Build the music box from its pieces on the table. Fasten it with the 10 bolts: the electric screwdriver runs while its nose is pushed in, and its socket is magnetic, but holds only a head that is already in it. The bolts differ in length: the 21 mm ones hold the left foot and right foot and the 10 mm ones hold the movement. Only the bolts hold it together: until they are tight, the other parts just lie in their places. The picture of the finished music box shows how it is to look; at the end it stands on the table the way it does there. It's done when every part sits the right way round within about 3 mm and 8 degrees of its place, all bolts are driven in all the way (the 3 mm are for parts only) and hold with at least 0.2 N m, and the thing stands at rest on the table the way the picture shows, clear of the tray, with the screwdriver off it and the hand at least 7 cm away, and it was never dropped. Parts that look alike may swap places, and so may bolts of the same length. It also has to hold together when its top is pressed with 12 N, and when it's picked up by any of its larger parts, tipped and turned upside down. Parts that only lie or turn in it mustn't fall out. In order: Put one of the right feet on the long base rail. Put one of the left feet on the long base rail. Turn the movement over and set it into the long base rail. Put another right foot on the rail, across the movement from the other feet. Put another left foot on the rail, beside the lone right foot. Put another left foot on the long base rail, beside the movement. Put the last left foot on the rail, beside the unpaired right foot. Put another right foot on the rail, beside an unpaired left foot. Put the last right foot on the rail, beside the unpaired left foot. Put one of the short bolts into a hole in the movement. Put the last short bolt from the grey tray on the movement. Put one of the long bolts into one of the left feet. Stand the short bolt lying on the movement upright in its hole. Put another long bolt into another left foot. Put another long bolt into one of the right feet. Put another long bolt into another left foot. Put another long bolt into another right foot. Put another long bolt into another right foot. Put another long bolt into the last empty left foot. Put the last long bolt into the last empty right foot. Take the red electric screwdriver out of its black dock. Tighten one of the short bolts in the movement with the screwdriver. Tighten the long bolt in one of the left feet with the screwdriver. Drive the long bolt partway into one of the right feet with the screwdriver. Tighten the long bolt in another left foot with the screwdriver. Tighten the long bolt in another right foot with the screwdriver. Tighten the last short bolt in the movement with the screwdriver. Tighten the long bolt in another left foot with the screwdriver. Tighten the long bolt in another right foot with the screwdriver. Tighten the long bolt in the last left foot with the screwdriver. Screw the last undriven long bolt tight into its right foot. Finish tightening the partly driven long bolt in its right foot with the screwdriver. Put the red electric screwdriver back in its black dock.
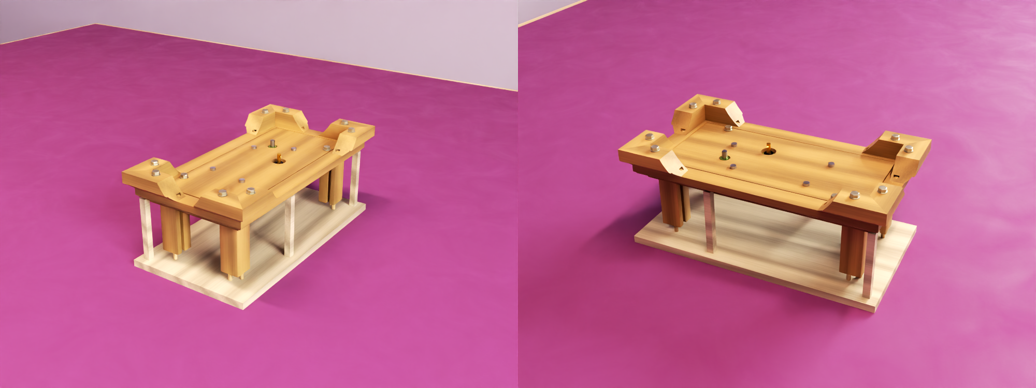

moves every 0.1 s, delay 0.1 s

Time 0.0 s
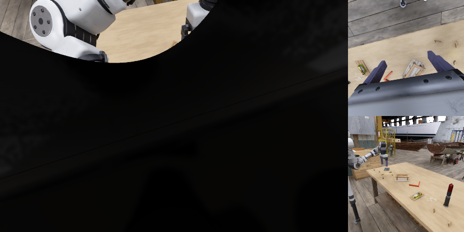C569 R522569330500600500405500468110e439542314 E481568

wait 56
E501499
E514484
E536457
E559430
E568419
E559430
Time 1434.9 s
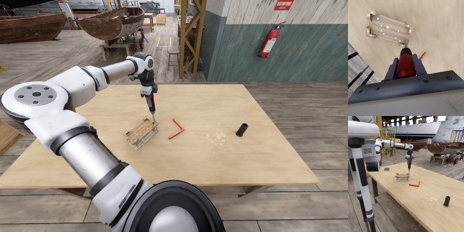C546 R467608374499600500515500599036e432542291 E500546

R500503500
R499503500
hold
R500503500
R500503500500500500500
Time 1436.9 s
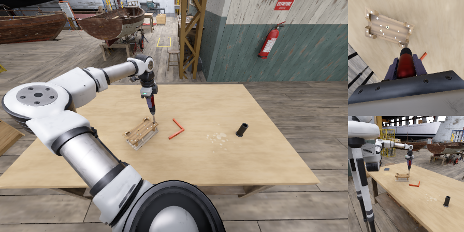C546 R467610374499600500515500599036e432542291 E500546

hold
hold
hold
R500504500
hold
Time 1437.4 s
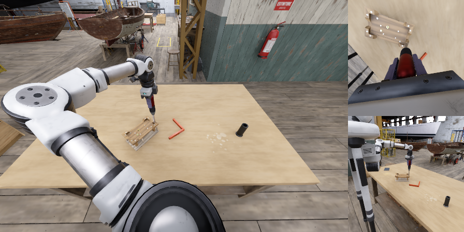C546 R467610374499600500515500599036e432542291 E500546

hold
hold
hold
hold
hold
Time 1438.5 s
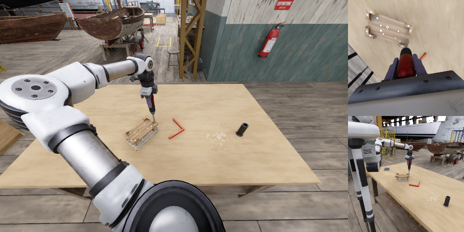C546 R467609374499600501515500599036e434538291 E500546

hold
hold
R500502500
R500498501
R502498503498500501500
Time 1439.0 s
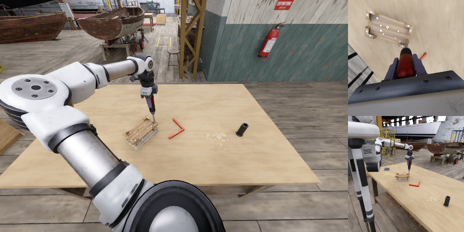C546 R467609374499600501515500599036e434538290 E500546

R505500507495500503500
R508501509493500505500
R509502510493500506500
R509502510493500506500
R508503510493500505500
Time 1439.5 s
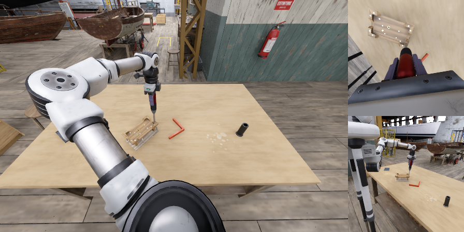C547 R470608377492599492514509599036e441538299 E500546

R508503510493500505500
R508504510493501506500
R509504510493501506500
R508505510493500506500
R508505509493500506500
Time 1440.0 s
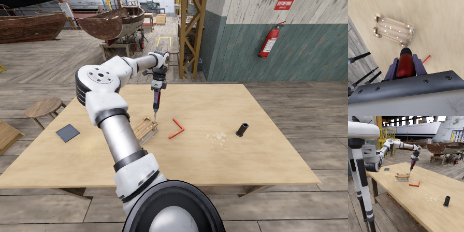C547 R474610382482596478513524596036e453542312 E500546

R508506509493500506500
R506503507494500504500
R504498505496500503500
R502496502
hold
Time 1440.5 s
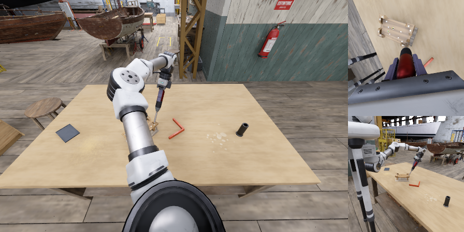C547 R478611386473591467510536593036e465548320 E500546

hold
hold
hold
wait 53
R501496500
R505487499
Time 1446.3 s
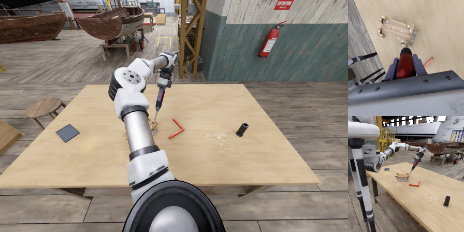C547 R478611387472590467510536593036e465548321 E500546

R513479498500501499500
R526473496501503498500
R538473494501504496500
R545476493502505496500
R547481492502505496500
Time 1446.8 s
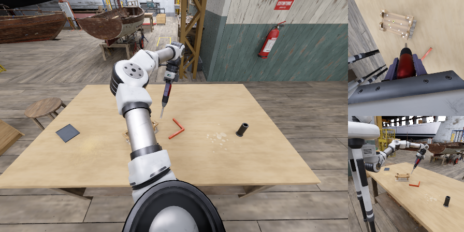C547 R491599385475592470516534593036e468542320 E500546

R550484492502505495500
R551488492502505495500
R553491491502506495500
R553492491502505496500
R553494490502505496500
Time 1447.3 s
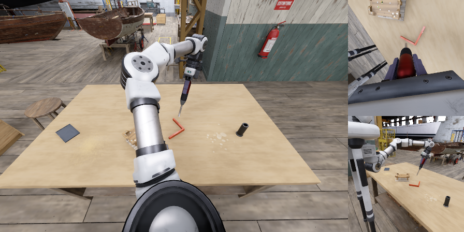C547 R518593380480595476528529592036e476538320 E500546

R552495491503505496500
R551496491503505496500
R551497491502505496500
R553498492502506495500
R553498492503506496500
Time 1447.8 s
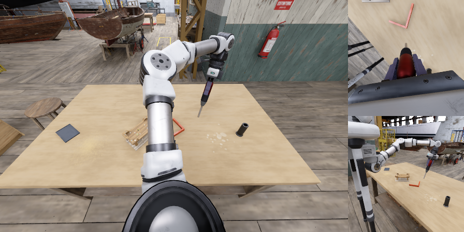C547 R546591375485597482538522590036e488537323 E500546

R552498492503505496500
R552499493503505496500
R552500494503505496500
R553502493503506496500
R553502492503506496500
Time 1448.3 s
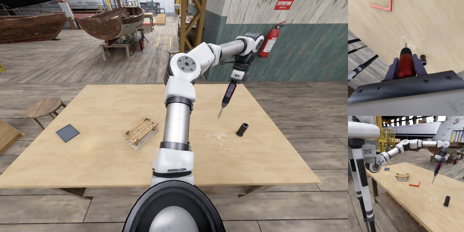C547 R574592372491599489548514586036e505540325 E500546

R553502491503506497500
R552505490504506497500
R551508490504506496500
R550510492504506496500
R545513494504505496500
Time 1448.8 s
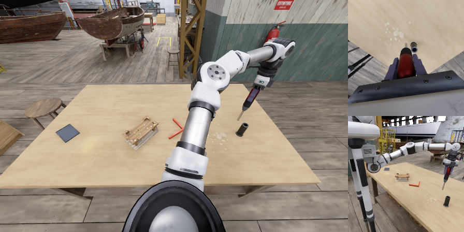C547 R605596367497600496560505580036e530546322 E500546

R533515496503503497500
R519514498501502499500
R507507500
hold
hold
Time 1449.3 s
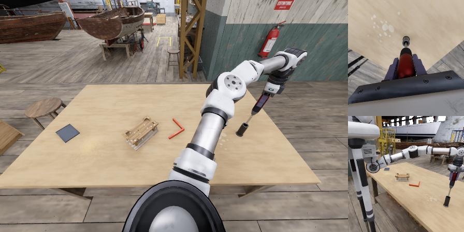C547 R615602365499600499562501578036e538551320 E500546

hold
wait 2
R500498500
R500498500501500499500
hold
R500499500500500500500
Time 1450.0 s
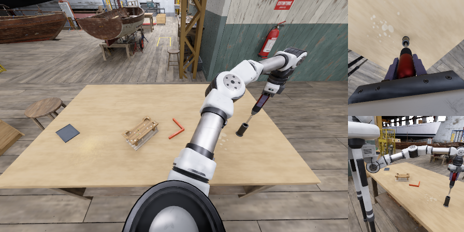C547 R615601365500600500563500578036e537550320 E500546

R500499500
hold
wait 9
R500500499
R500505499
R500511498
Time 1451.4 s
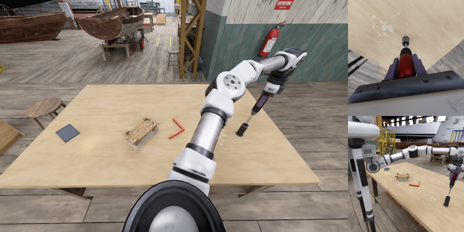C547 R615602365500600499563501578036e537550320 E500546

R500517499
R500521500
R500525500
R500526499
R500525500
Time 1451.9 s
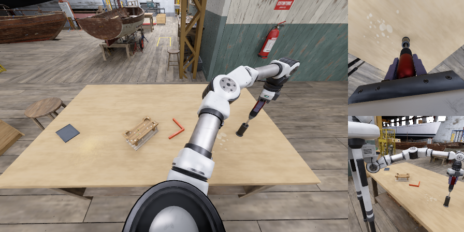C547 R615612365500600499562501578036e536554322 E500546

R500523500
R500521500
R500518499
R500513499
R499507500
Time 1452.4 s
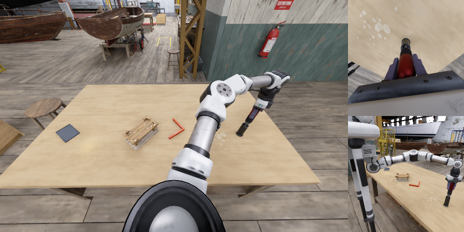C547 R615625365500600499562501578036e535560324 E500546

R499505500
R500504500
hold
hold
hold
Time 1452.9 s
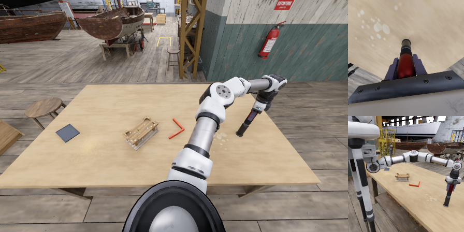C547 R615628365499600499562501578036e535562324 E500546

hold
hold
hold
R501501500500500499514
R501501500500500499504
R501501500500500499520
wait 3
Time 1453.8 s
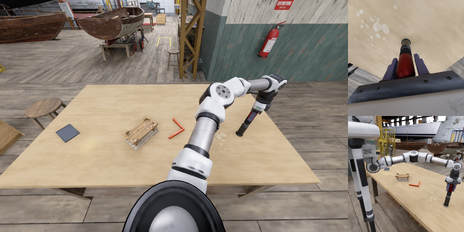C547 R615628365500600499562501578050e535562324 E500546

hold
hold
R500497500
R500493500
R501488500
R501484500
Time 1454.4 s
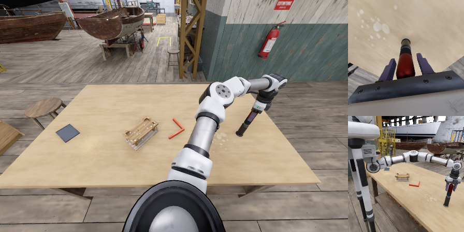C547 R615627365500600499562501578056e535561324 E500546

R500476501
R499466501
R500462500
R501463500
R501469499
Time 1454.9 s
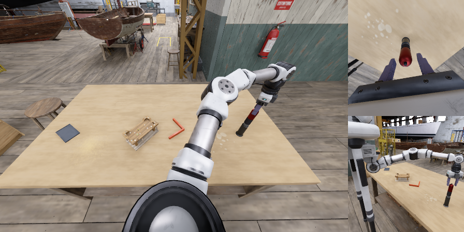C546 R615611365500600499562500578056e537553322 E500546

R501477498
R500487499
R500494500
hold
hold
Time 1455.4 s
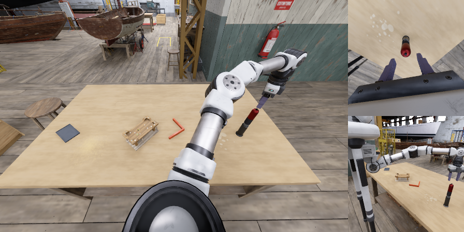C547 R616602365500600499562501578056e538551320 E500546

hold
hold
hold
hold
hold
